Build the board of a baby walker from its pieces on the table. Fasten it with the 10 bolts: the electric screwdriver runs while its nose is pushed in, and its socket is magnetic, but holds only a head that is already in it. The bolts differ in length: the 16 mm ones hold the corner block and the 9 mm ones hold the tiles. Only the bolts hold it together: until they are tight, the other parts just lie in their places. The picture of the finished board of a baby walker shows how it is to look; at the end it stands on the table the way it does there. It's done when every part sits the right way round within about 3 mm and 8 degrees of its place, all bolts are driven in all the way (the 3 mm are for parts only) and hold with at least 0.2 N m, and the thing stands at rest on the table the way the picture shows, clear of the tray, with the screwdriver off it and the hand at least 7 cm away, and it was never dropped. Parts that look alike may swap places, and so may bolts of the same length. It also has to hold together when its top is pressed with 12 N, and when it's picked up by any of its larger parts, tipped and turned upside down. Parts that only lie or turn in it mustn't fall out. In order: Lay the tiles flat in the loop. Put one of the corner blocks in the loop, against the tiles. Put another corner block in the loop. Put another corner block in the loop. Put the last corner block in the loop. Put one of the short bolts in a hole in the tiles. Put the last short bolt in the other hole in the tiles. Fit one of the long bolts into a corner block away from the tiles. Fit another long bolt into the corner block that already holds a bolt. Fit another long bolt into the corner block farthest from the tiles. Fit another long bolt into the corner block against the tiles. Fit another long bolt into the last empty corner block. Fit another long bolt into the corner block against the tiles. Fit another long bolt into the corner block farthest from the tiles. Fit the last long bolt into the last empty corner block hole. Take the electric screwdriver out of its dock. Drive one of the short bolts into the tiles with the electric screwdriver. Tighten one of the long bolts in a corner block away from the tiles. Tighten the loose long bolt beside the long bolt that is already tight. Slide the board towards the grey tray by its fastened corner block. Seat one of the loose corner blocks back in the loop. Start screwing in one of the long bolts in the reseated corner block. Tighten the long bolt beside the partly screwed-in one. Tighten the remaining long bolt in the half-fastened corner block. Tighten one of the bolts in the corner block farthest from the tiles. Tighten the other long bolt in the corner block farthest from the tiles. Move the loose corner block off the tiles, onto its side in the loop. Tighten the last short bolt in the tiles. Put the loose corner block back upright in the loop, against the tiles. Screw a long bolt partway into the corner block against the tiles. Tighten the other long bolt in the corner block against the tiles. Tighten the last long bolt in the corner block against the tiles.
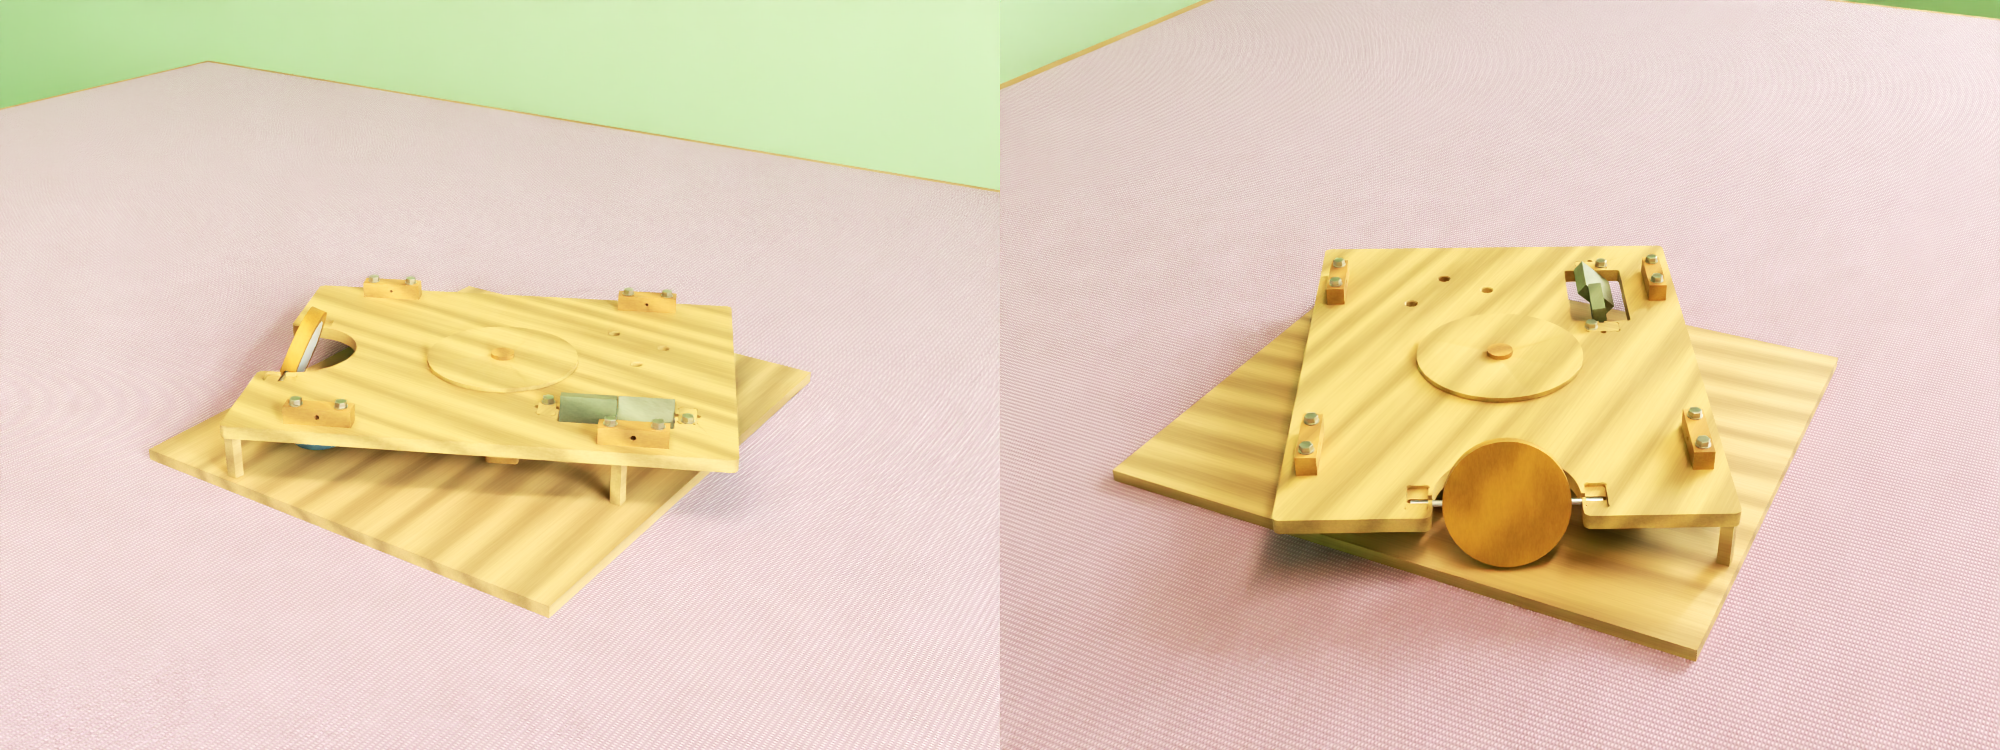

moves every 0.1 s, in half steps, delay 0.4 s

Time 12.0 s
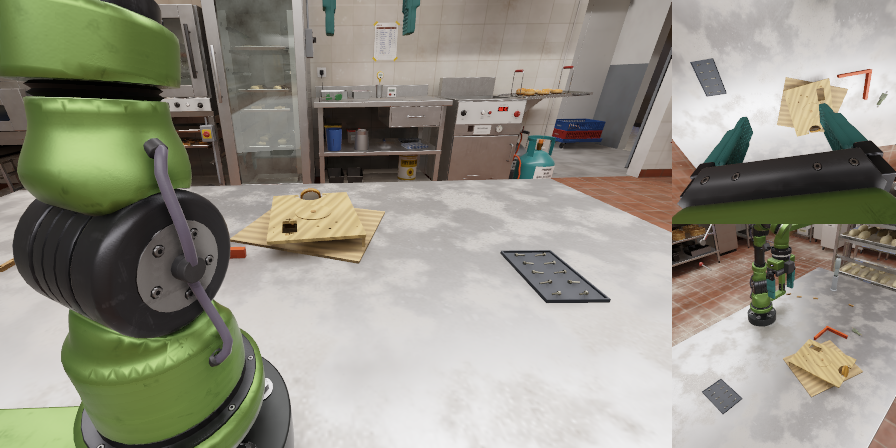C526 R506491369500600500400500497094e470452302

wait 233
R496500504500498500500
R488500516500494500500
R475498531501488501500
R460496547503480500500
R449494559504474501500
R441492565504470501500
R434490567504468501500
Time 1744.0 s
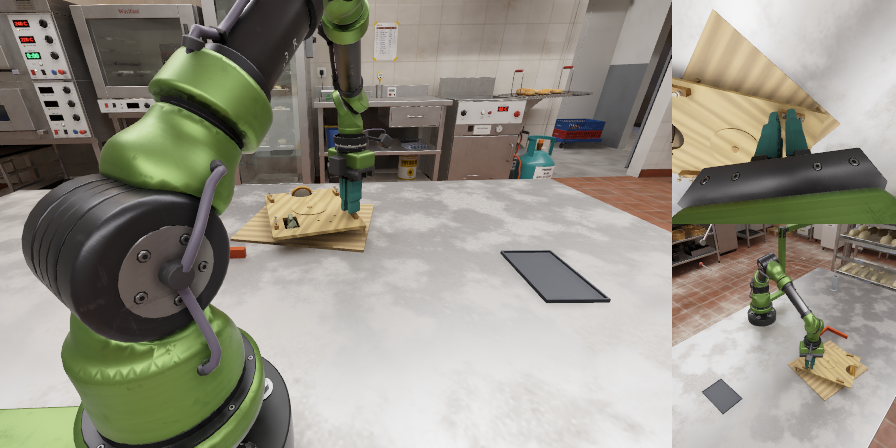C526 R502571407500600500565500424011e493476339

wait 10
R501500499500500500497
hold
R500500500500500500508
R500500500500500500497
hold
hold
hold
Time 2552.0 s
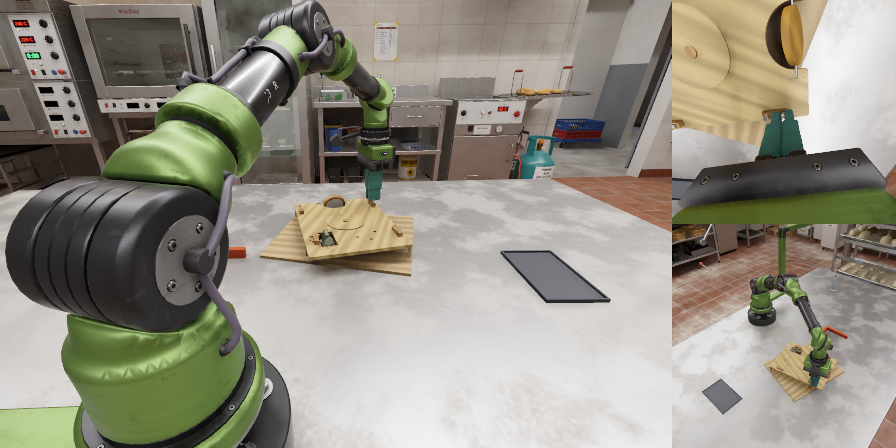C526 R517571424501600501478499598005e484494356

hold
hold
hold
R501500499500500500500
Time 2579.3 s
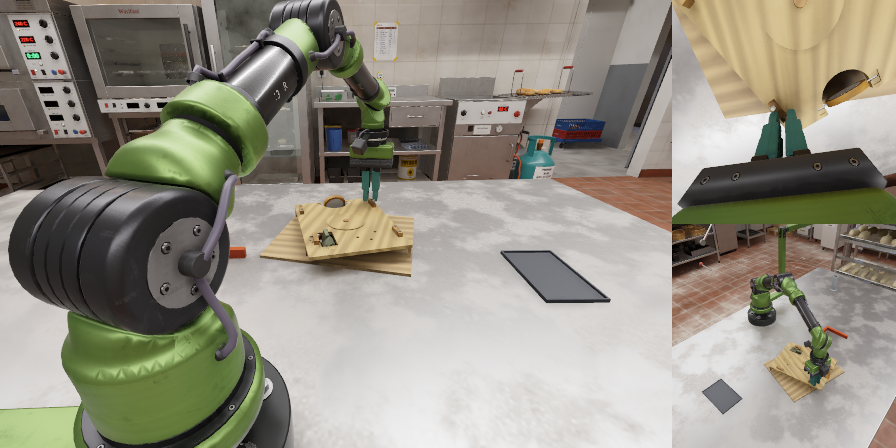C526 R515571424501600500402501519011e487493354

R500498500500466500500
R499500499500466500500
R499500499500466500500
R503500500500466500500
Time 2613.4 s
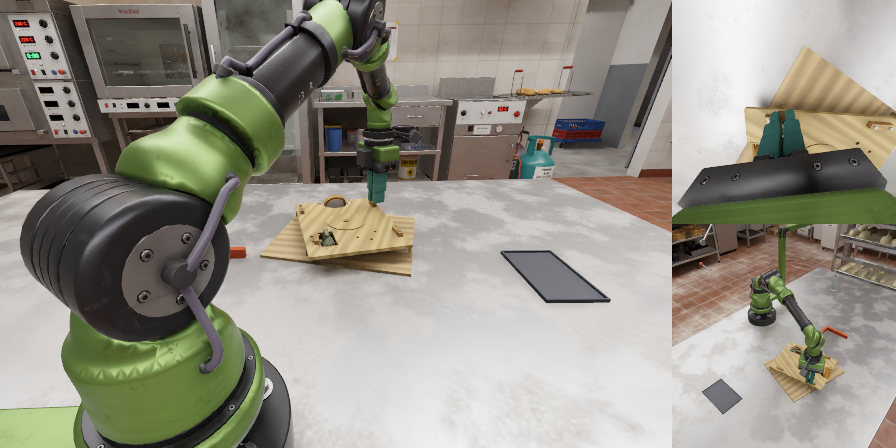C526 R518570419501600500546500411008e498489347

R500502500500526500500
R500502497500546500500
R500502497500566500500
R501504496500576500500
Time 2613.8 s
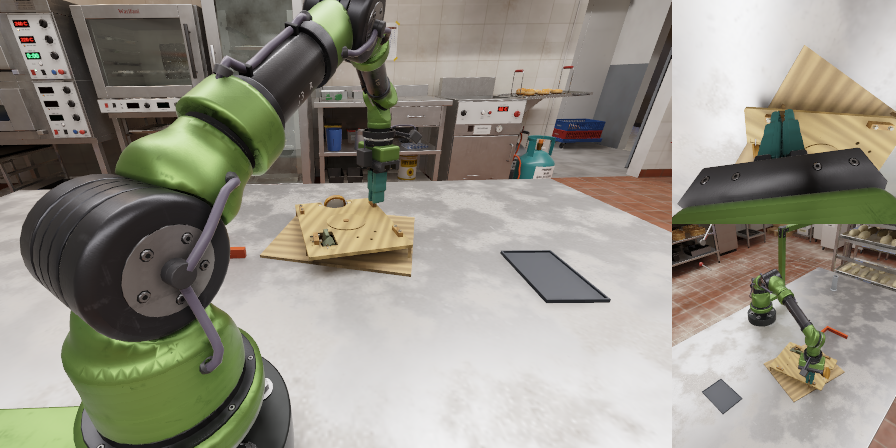C526 R518570419501600500545500411006e498489347

R500502494500580500500
R500502494500580500500
R500502494500580500500
R498502496500580500500
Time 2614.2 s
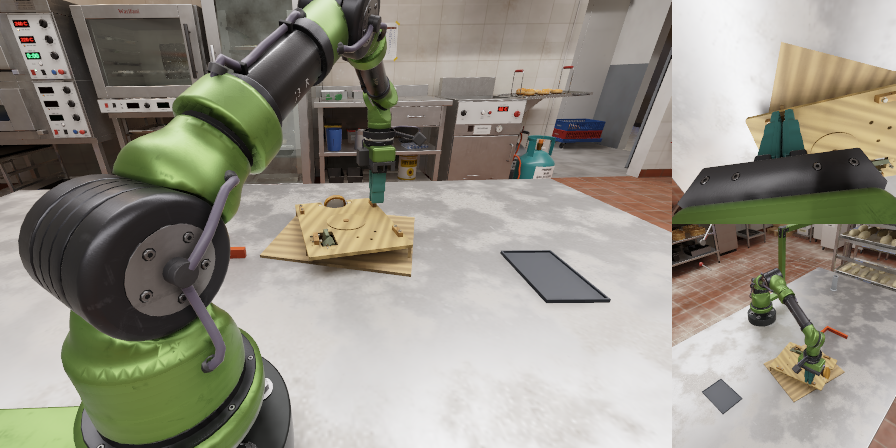C526 R518570419501600500508500400006e496489348

R498502496499580501500
R498502496499580501500
R498502496500580500500
R497502497500580500500
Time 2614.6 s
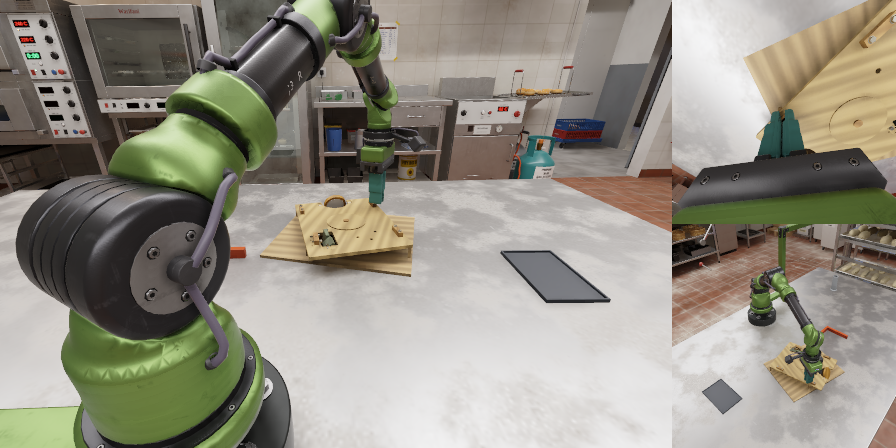C526 R518570418501600500451501413006e494487348

R497504497500580500500
R497504497500580500500
R497504497500580500500
R496504499499580501500
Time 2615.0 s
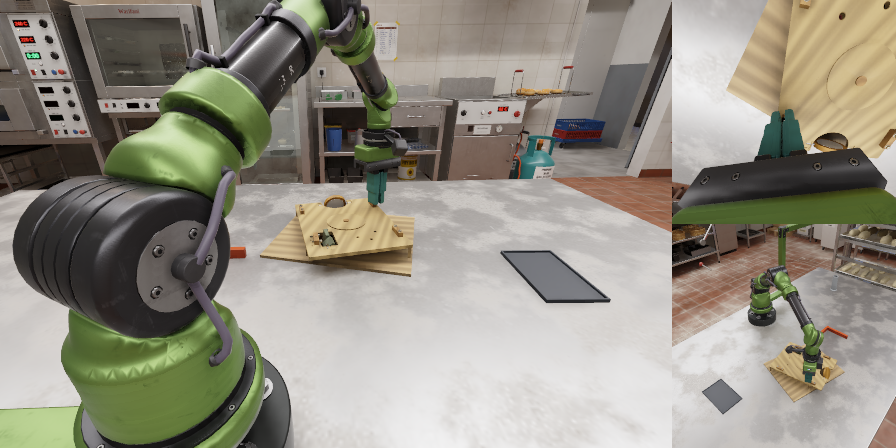C526 R517570417500600500411500454006e491486349

R496502499499580501500
R496502499499580499500
R496502502499580499500
R497504503499580501500
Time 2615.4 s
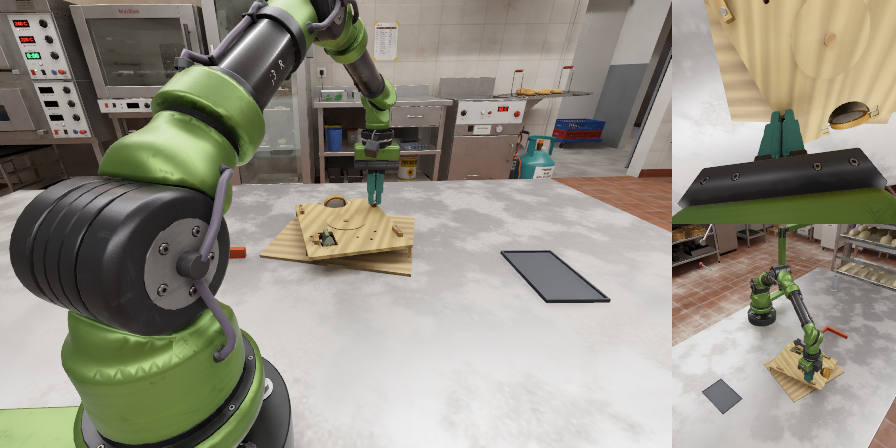C526 R517570417500600501401500512006e487485350

R497504503500580500500
R497504503500580500500
R497504503500580500500
R497504503500580500500
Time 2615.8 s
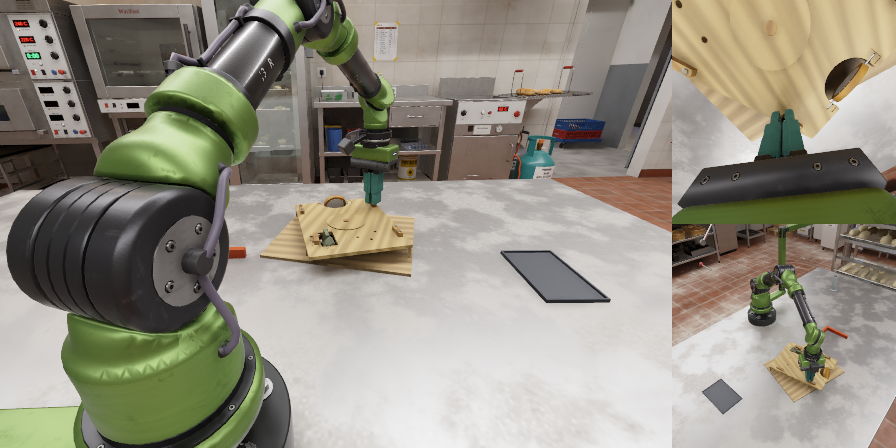C526 R516570417501600500424500565006e483486351

R500504503500580500500
R500504503500570500500
R501502501500554500505
R500502500500532500500
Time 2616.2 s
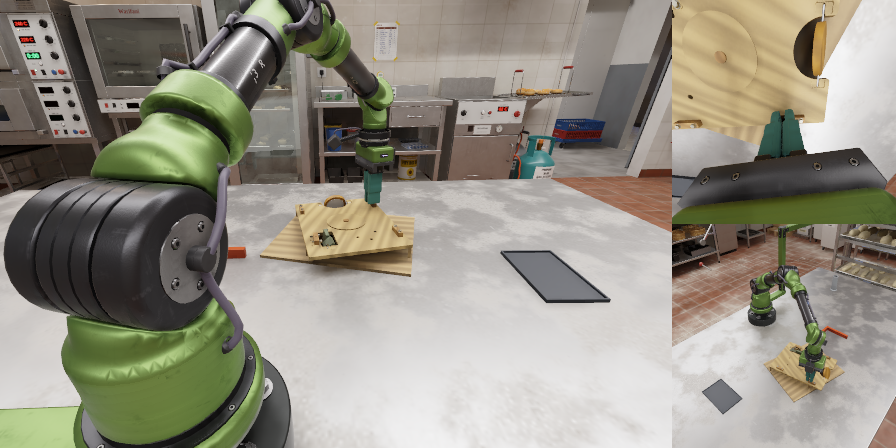C526 R515570418501600500473500596006e480487353

R500502500500514500500
R500502500
hold
R500500500500488500500
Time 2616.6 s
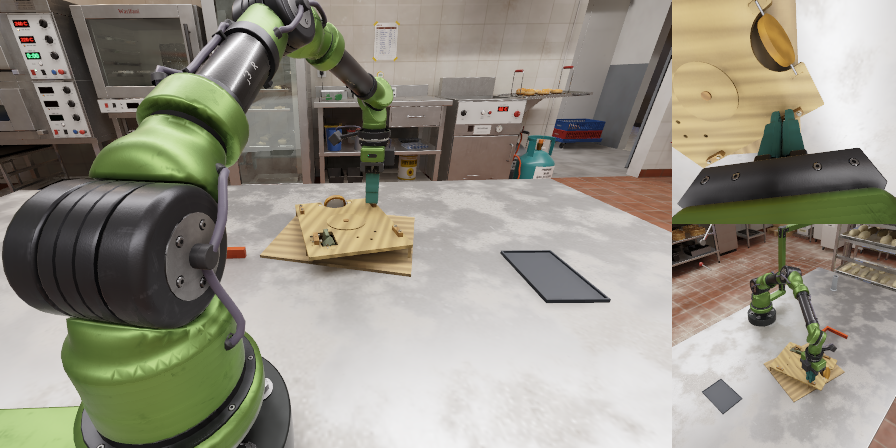C526 R515570419501600500519500598006e477488355

R499500499500472500500
R500498497500452500500
R501498499500434500500
R503498497500424500500
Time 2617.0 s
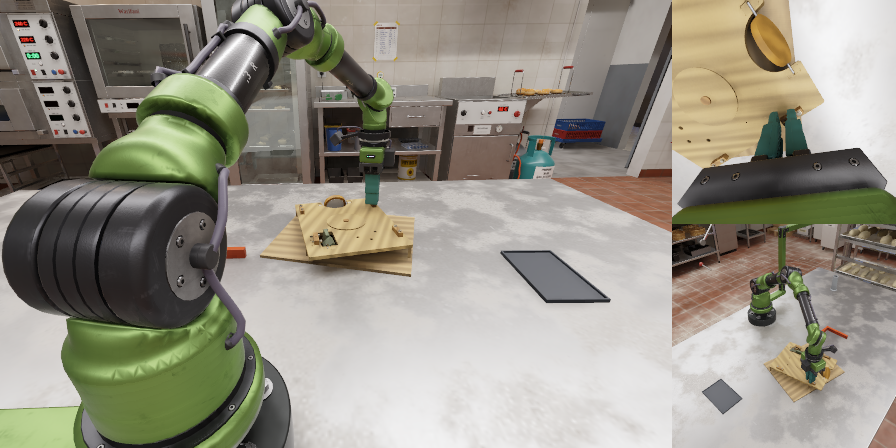C526 R515571418501600500522500598011e477489355

R500498497500420500500
R501498496500420500500
R503500497500420500500
R503500497500420500500
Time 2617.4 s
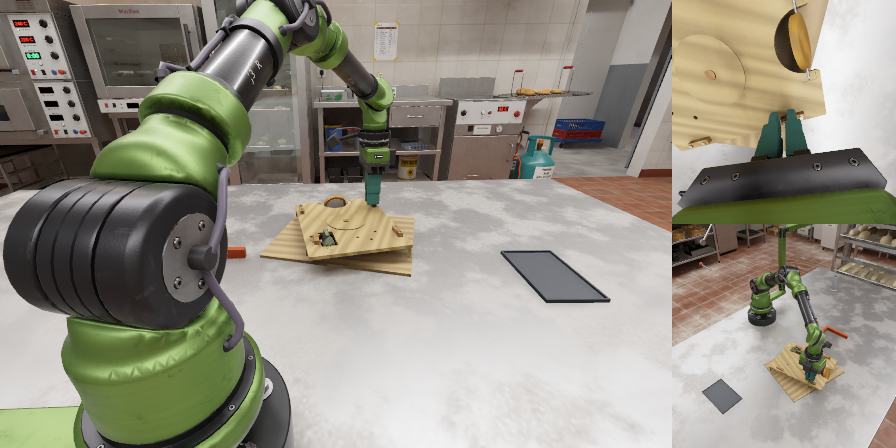C526 R515570418500600500483500598011e479488354

R503498497499420499500
R504498498499420499500
R506500500500422500500
R504502498500422500500
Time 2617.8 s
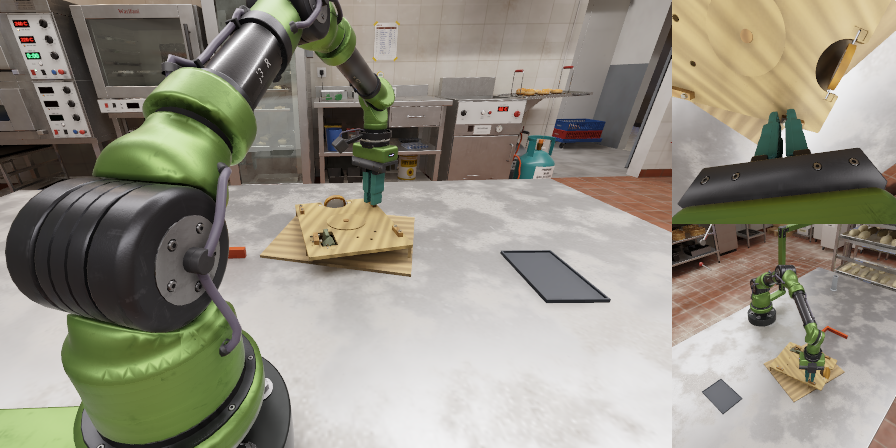C526 R516570417500600501431500572011e482486352

R503502500500420500500
R503500500500420500500
R504500501499420499500
R504498501499420499500
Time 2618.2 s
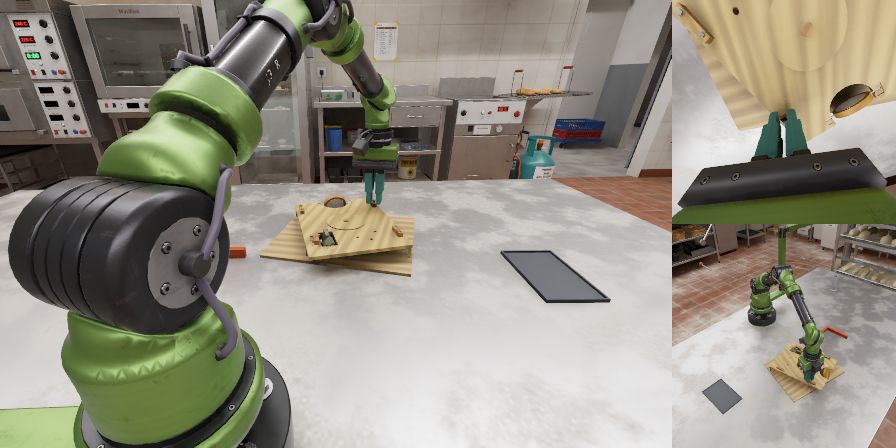C526 R517570417500600500402500522011e486486350

R504498501499420501500
R504500501500420500500
R503500503500420500500
R501500501500420500500
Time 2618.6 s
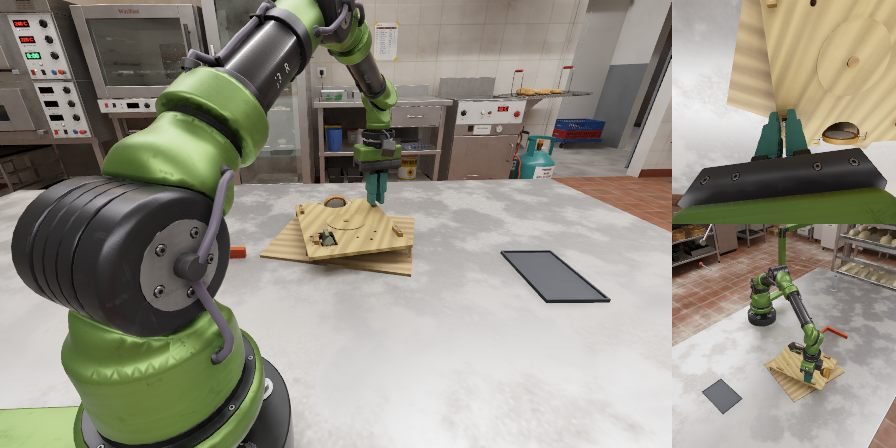C526 R517570417501600500407501463011e489486349

R501500501500420500500
R502502504500420500500
R502502504499420499500
R502500504499420499500
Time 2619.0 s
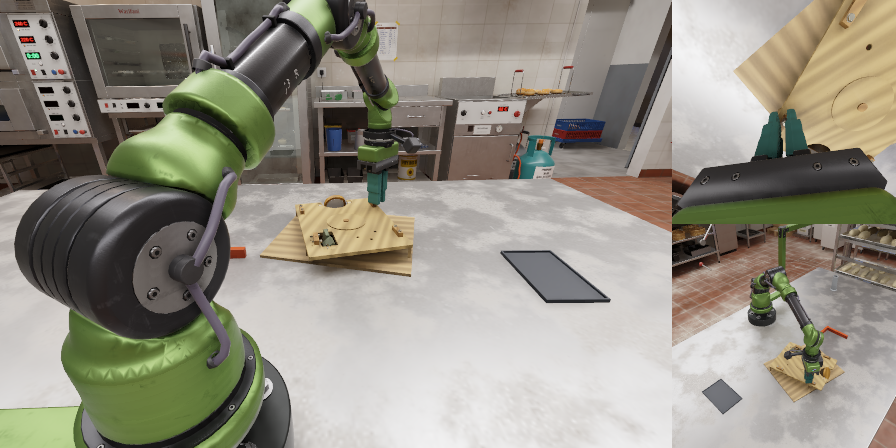C526 R518570418500600500443500418011e492487348

R500500506500420500500
R499500504500430500500
R499500501500446500500
R500500500500468500500
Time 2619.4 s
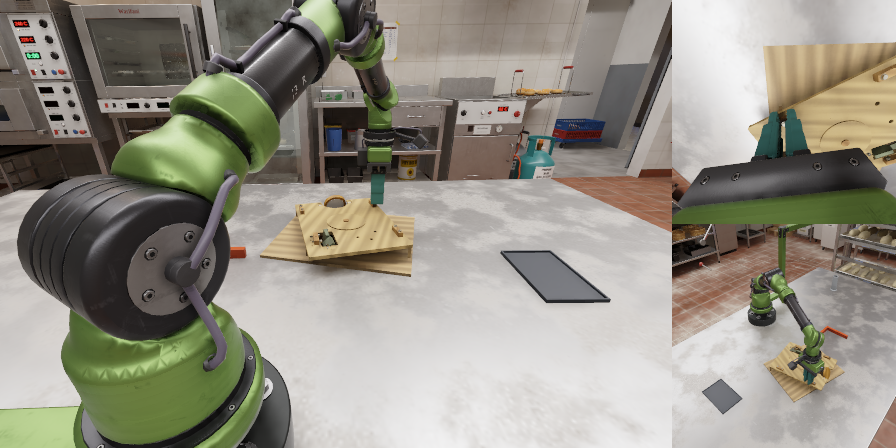C526 R518570418501600500499500400011e495488348

R497500500500486500500
hold
hold
hold
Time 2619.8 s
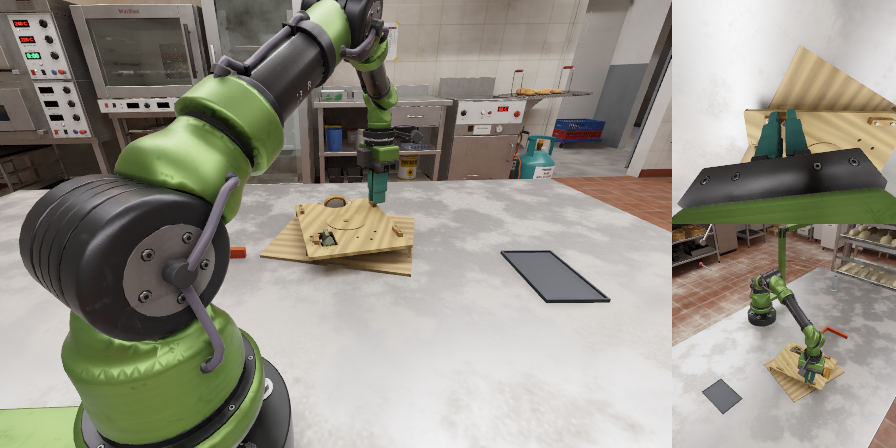C526 R518570419501600500543500410011e497489348

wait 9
R500500500500500500497
R500500500500500500508
hold
hold
hold
R500500500500500500497
hold
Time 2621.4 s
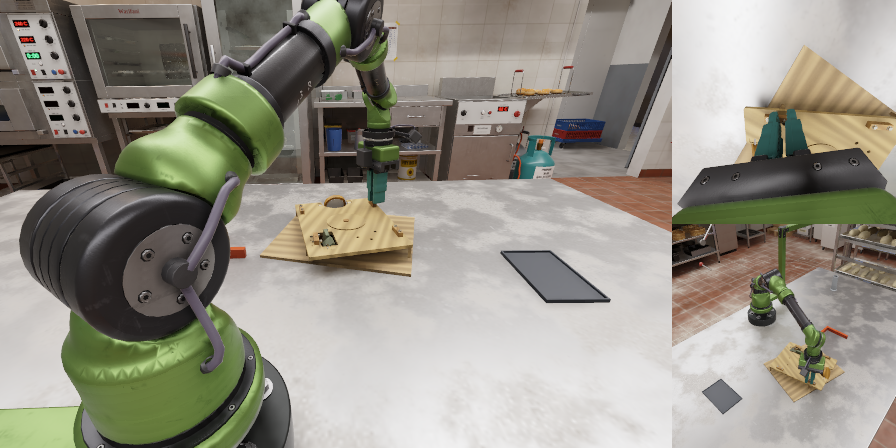C526 R518570419501600500546500411011e497489347

hold
hold
hold
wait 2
R501500499500508500500
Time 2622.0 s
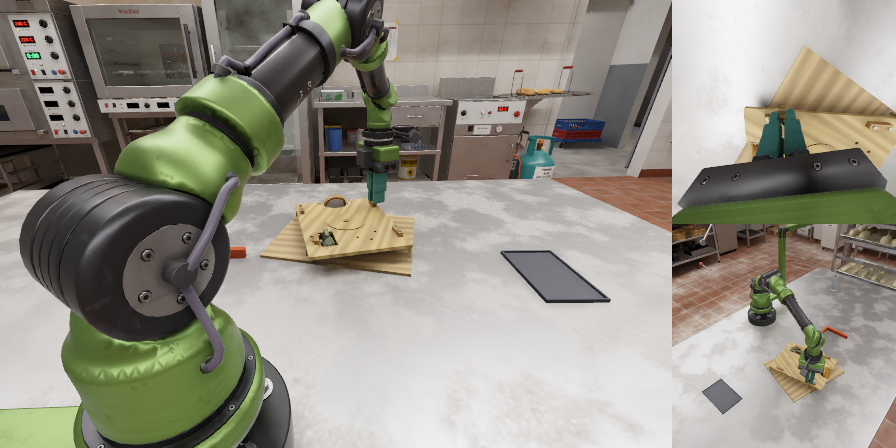C526 R518570419501600500546500411009e497489347

R501502499500524500500
R503502497500542500500
R503502497500562500500
R501500496500576500500
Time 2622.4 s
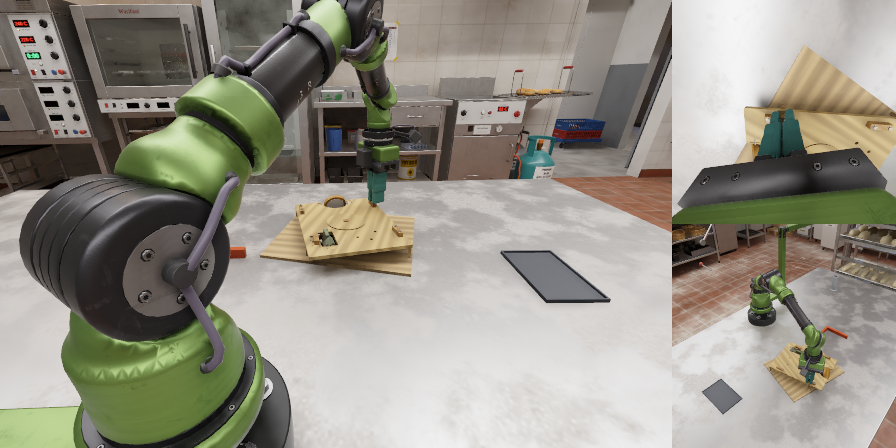C526 R518570419501600500546500411006e497489347

R501500496500580500500
R501502496500580500500
R500502494500580500500e494494500
R500502494499580499500
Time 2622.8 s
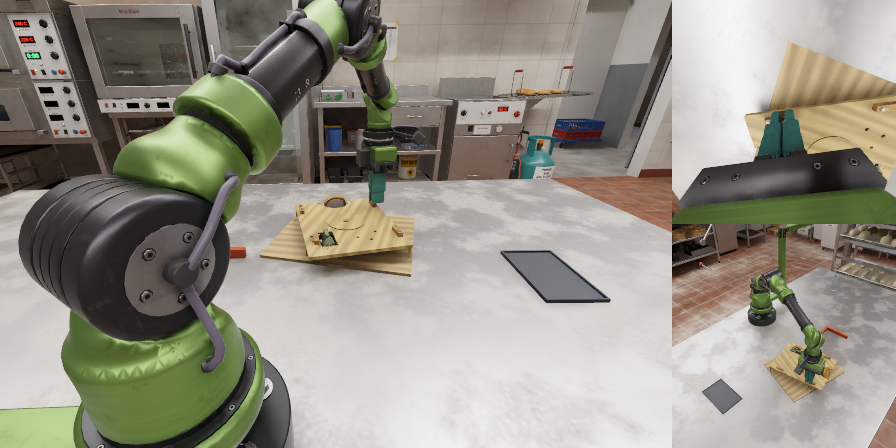C526 R518570419500600500519500402006e496489348

R500502494499580499500
R498502496500580500500
R498502496500580500500
R498502496499580499500
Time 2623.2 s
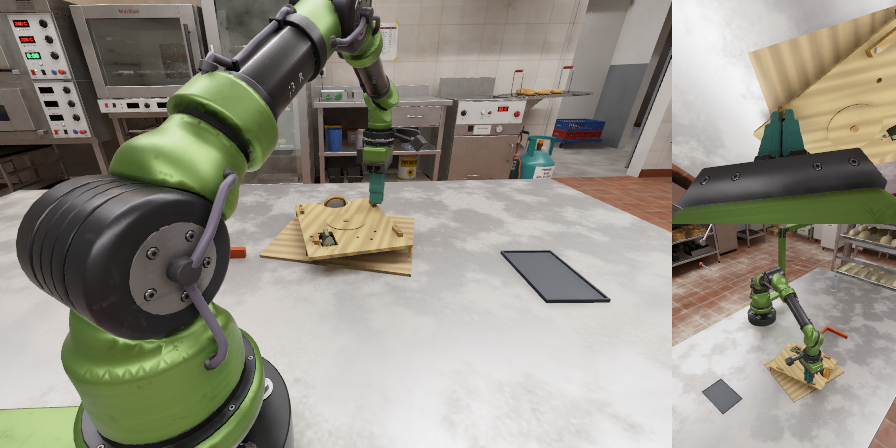C526 R518570418500600500461500408006e494487348

R498502496499580499500
R498502496500580500500
R497502497500580500500
R497502497497580500500
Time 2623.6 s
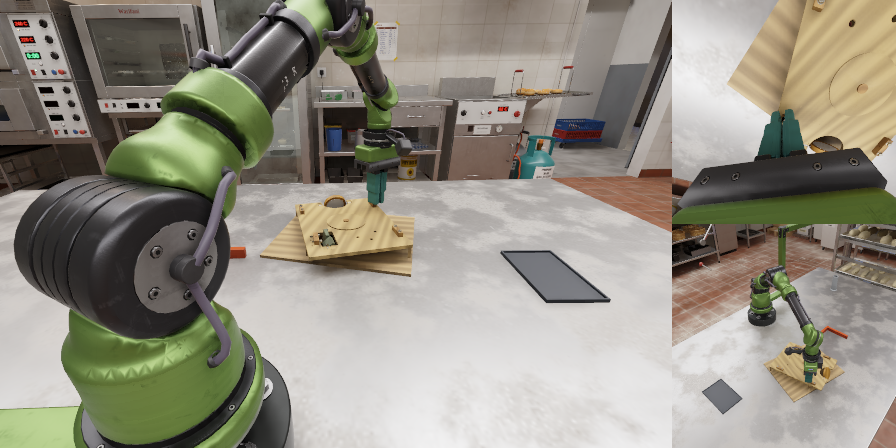C526 R517570417500600501416500445006e491486348

R496502499497580500500
R494502500500580500500
R494502500500580500500
R494502500499580501500
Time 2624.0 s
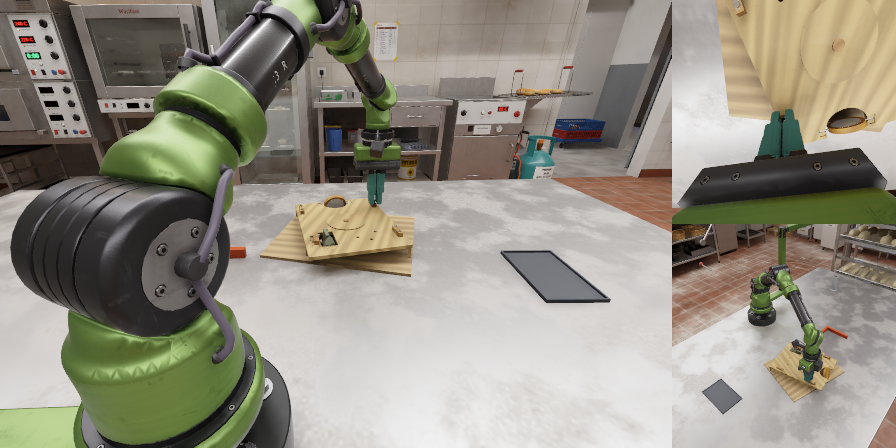C526 R517570417500600501400500501006e488485349

R496502502499580501500
R496502502500580500500
R496502502500580500500
R497502503499580501500
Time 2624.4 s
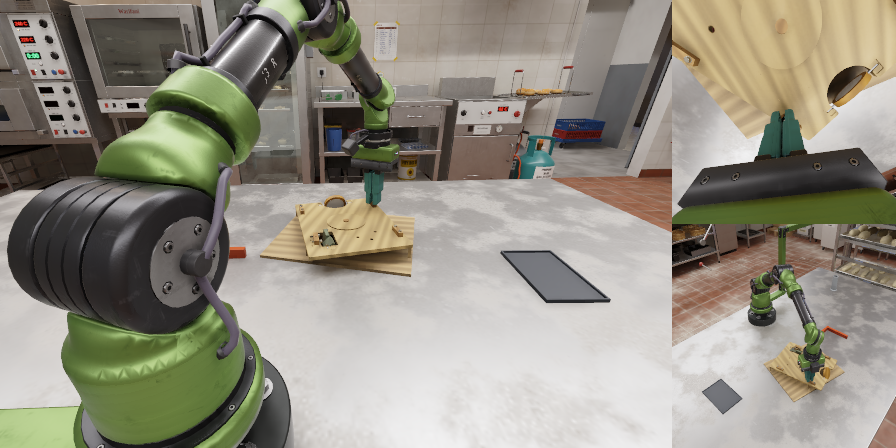C526 R516570417501600501414500551006e484486351

R499502504499580501500
R499502504500574500500
R500502503500558500500
R500502503500536500505
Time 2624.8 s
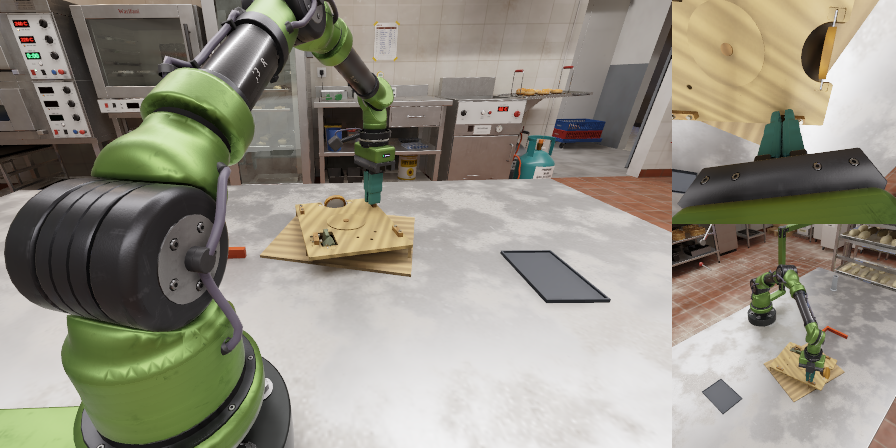C526 R516570418501600501463500593006e481486353

R499502501500516500500
hold
hold
hold
